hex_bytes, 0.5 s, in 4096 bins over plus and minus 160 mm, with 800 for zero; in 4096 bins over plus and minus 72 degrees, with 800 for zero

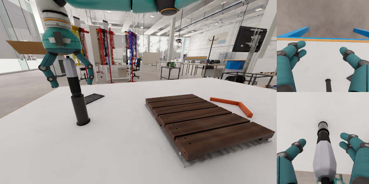R -217 71 301, 1 100 0, 91 -1 43, 80, tips 0 -49 146, 12 48 146, -12 48 147. L -575 67 151, 0 100 0, -23 0 97, 79, tips 0 49 145, 12 -48 147, -12 -48 146. Base. Head -30 20. Camera 236, 0 34 94, 100 0 0

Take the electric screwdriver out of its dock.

8018008468008008005D38008008008008008008008008008008008008008008005D7800800800800800800800800800800800800800800
